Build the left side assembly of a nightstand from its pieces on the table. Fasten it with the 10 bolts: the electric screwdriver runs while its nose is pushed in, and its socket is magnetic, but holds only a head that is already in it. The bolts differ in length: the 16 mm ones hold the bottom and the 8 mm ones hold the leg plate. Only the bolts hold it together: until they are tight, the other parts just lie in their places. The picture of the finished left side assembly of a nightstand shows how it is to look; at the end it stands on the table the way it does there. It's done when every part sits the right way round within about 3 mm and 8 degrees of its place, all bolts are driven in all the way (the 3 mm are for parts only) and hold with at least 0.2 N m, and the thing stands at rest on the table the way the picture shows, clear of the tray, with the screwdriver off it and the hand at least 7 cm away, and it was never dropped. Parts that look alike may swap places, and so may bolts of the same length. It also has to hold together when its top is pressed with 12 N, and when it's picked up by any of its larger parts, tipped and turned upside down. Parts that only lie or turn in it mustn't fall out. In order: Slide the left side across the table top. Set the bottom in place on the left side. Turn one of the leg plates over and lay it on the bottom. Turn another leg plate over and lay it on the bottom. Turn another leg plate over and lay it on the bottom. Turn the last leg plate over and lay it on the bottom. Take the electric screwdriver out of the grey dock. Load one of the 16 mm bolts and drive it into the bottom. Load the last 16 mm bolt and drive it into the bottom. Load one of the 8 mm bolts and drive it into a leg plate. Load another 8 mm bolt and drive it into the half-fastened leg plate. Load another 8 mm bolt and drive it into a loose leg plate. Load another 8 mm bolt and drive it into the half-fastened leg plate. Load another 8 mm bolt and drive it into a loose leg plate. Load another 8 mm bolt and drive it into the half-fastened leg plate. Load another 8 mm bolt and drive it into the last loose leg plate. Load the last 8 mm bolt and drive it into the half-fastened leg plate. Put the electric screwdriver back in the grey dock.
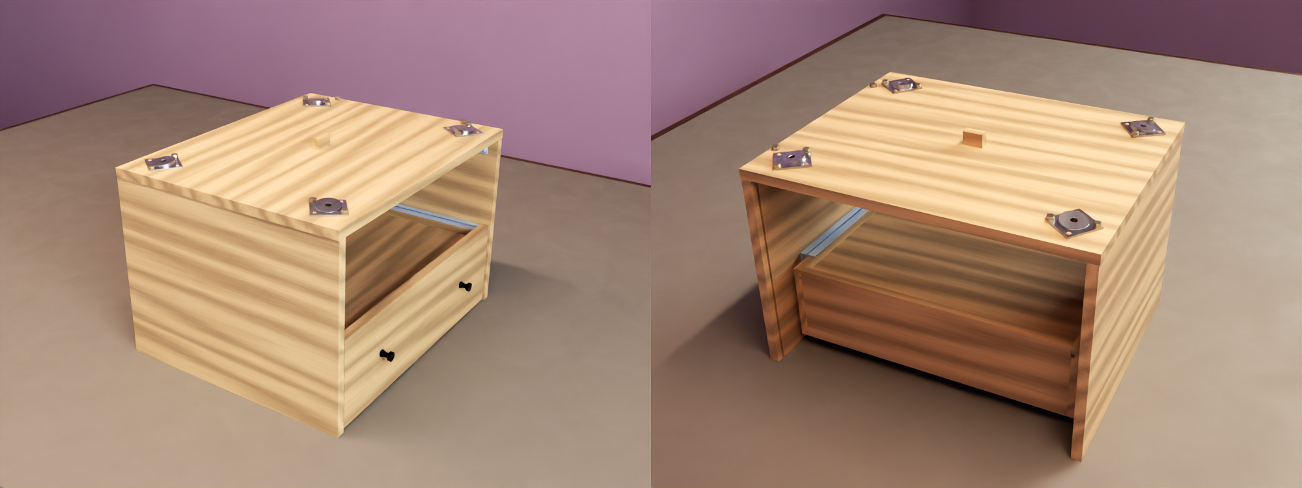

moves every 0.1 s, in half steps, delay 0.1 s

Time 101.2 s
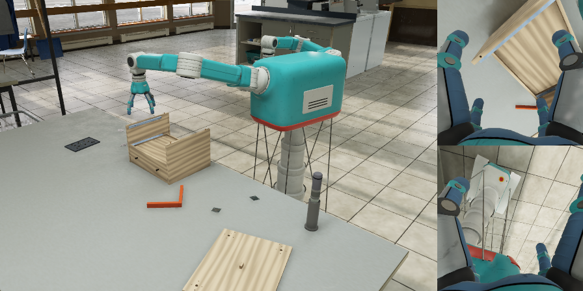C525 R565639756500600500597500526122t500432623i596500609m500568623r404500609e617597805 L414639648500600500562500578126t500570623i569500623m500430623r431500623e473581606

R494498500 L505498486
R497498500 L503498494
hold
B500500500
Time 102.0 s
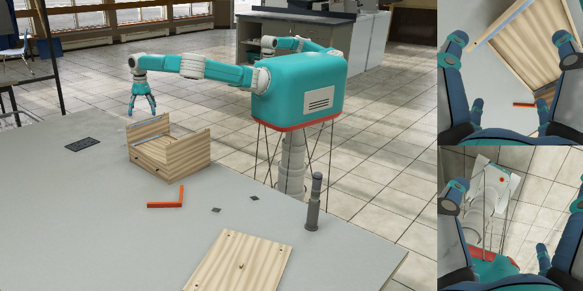C525 R565639754500600500596500527122t500432623i596500609m500568623r404500609e617597803 L415638645499600500561500579126t500570623i569500623m500430623r431500623e475580603

R503496497 L504496493
R507496498 L502496504500502500500
L498498511
R501498501 L498498509500502500500
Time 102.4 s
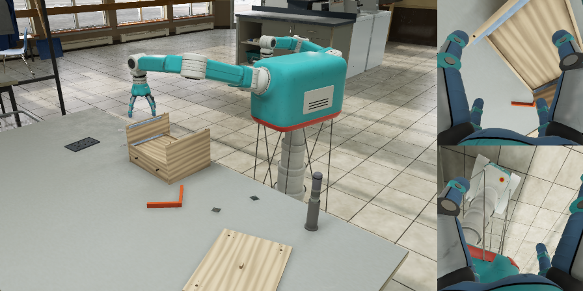C525 R564639755500600500596500529122t500432623i596500609m500568623r404500609e615597804 L416639642500600500560500580126t500570623i569500623m500430623r431500623e476580603

R504496498500502500500
L500494500
hold
hold
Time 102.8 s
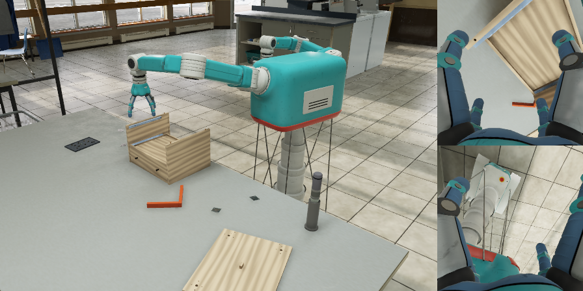C525 R564639755500600500596500529122t500432623i596500609m500568623r404500609e615597804 L415639643500600500560500580126t500570623i569500623m500430623r431500623e475580603

hold
hold
hold
L501498499
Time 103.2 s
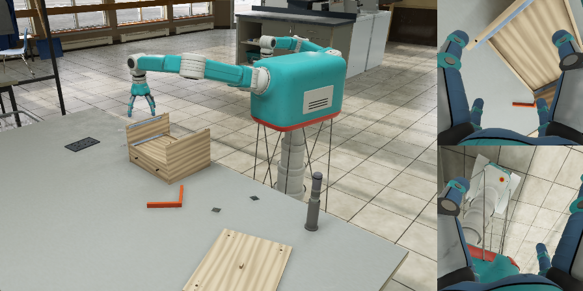C525 R564639755500600500596500529122t500432623i596500609m500568623r404500609e615597804 L415639644500600500560500580126t500570623i569500623m500430623r431500623e475580603

hold
hold
hold
hold
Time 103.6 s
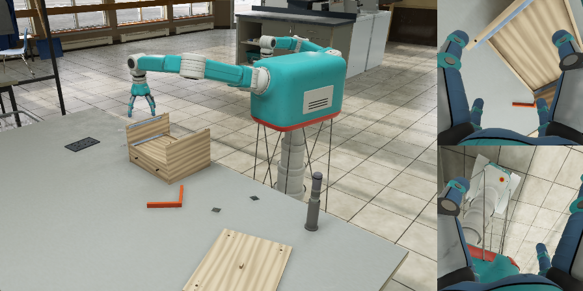C525 R564639755500600500596500529122t500432623i596500609m500568623r404500609e615597804 L415639643500600500560500580126t500570623i569500623m500430623r431500623e475580603

hold
hold
hold
hold
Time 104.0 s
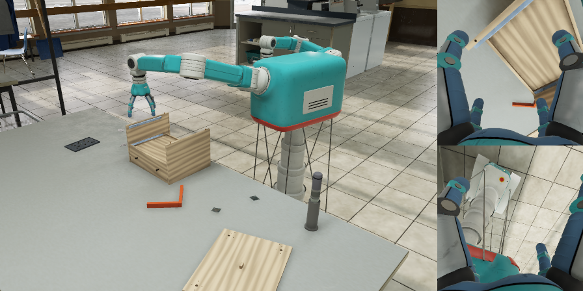C525 R564639755500600500596500529122t500432623i596500609m500568623r404500609e615597804 L415639643500600500560500580126t500570623i569500623m500430623r431500623e475580603

hold
hold
hold
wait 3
B498500501
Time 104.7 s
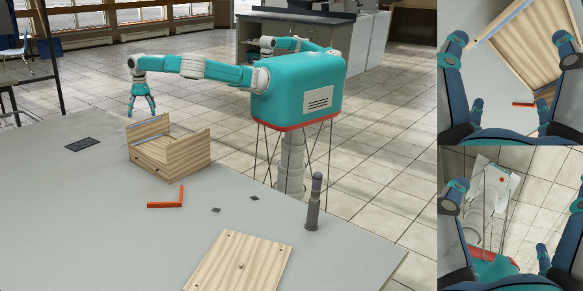C525 R564639755500600500596500529122t500432623i596500609m500568623r404500609e615597804 L415639643500600500560500580126t500570623i569500623m500430623r431500623e475580603

R499498499500498500500 L503496494 B492500507
R493496493500496500500 L507496477500496500500 B482500518
R487494485501494501500 L514496453501494501500 B471500526
R486494480501494501500 L515496445501492501500 B461501533
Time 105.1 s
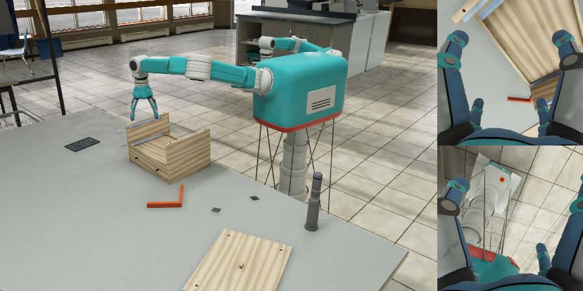C525 R563639752500600499594500533122t500432623i596500609m500568623r404500609e613597801 L419639634500600499557501582126t500570623i569500623m500430623r431500623e482580595

R482496484500492500500 L513496448500492500500 B452501543
R476498484500492500500 L514498445500492500500 B445501555
R476498479501492501500 L517498439500492500500 B440501563
R479496478501492502500 L521496444500492500500 B436502569
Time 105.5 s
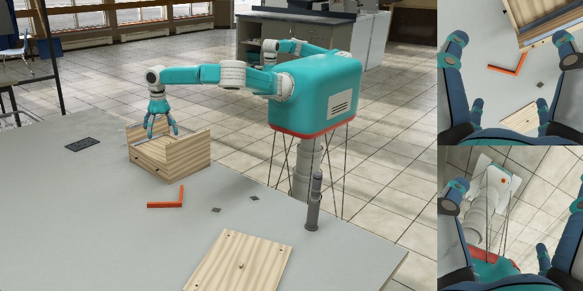C525 R566639725500600500587500550122t500432623i596500609m500568623r404500609e609597785 L447639582500600500540500592126t500570623i569500623m500430623r431500623e511579565

R482498484500492500500 L518496455500492500500e526502485 B434502576
R485498483500492500500 L519496459501492502500 B435502583
R487496484500494500500 L520496465500494500500 B438502585
R493496493 L515496482 B442502584
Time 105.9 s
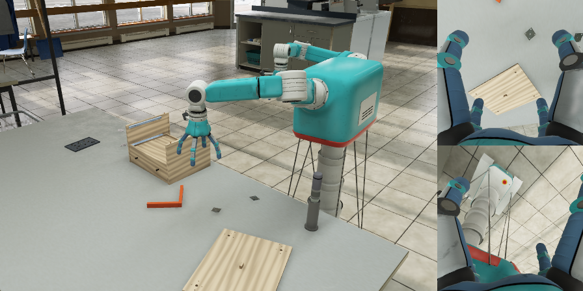C525 R575639695500600500574500567122t500432623i596500609m500568623r404500609e609597761 L488639530499600500520500598126t500570623i569500623m500430623r431500623e555578531

R498498501 L503498498 B448502580
R504498509 L496498513500502500500 B456502572
R508498518500504500500 L479496531500504500500 B465502561
R510500524500508500500 L465498541500508500500 B475502549
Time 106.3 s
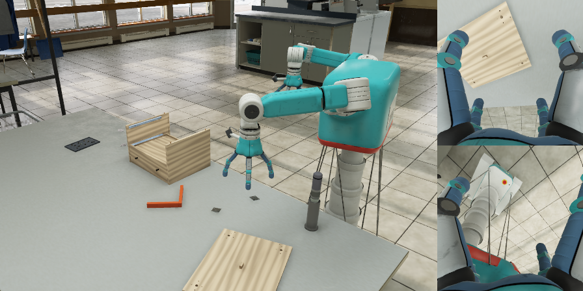C525 R586639674500600500563500577122t500432623i596500609m500568623r404500609e610597743 L525639499499600500506500600126t500570623i569500623m500430623r431500623e593578508

R513500529500510500500 L457498551500510500500 B486502536
R518498532500512500500 L450496556500510500500
R515498533499512498500 L445498556499512498500
R516498529499510498500 L450498552499510498500
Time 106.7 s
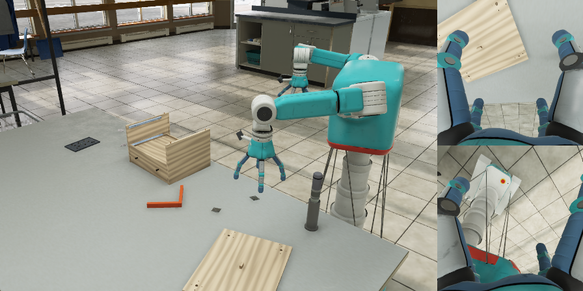C525 R591639673500600500564500577122t500432623i596500609m500568623r404500609e611597741 L528639498500600500506500600126t500570623i569500623m500430623r431500623e602579501

R518496517500508500500 L468496538498508501500
R513494508501506502500 L482496522501506502500
R506498505 L488498514
R501498504 L490498509500502500500
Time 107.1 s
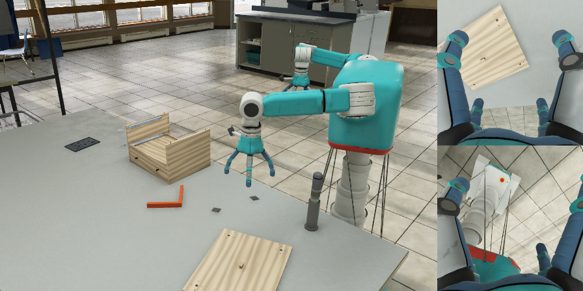C525 R593639677500600500568500573122t500432623i596500609m500568623r404500609e613597745 L523639505500600500511500599126t500570623i569500623m500430623r431500623e595580502

L497496503
hold
R502496499
L500498500 B500500500
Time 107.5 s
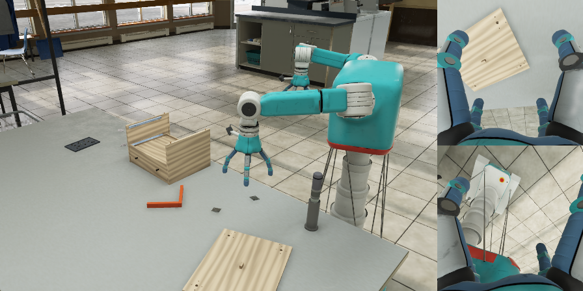C525 R593639677500600500568500573122t500432623i596500609m500568623r404500609e613597746 L522639506500600500512500599126t500570623i569500623m500430623r431500623e594580502

hold
R502498499
hold
hold
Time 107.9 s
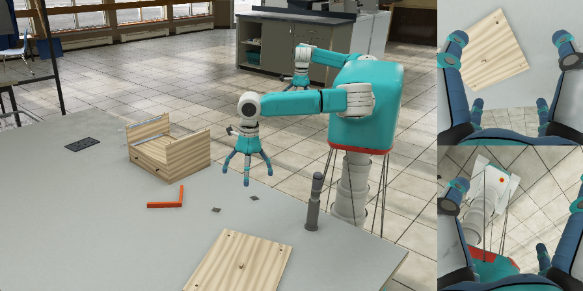C525 R594639677500600500568500573122t500432623i596500609m500568623r404500609e613597746 L521639506500600500512500599126t500570623i569500623m500430623r431500623e594580502

hold
hold
hold
hold
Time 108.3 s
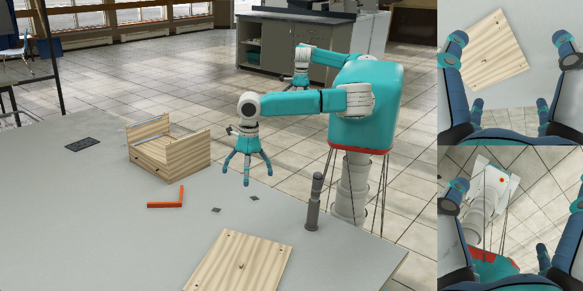C525 R593639677500600500568500573122t500432623i596500609m500568623r404500609e613597746 L521639506500600500512500599126t500570623i569500623m500430623r431500623e594580502

hold
R499496496 L507496496 B507500507
R495496491500496500500 L517496482500496500500 B519500520
R485498484500492500500 L529500466500492500500 B533501532
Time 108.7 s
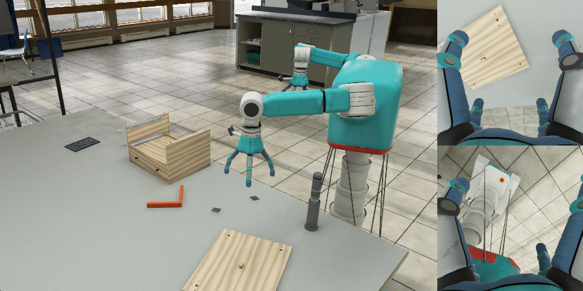C525 R591639676499600500566500575122t500432623i596500609m500568623r404500609e611597746 L524638503499600500509500600126t500570623i569500623m500430623r431500623e595580502

R483500482500490500500 L539502462500492500500 B545501543
R485498483500490500500 L547498464500490500500 B553501553
R490498484500492500500 L547496470500490498500 B558502559
R493498483500494500500 L539498476 B559504559
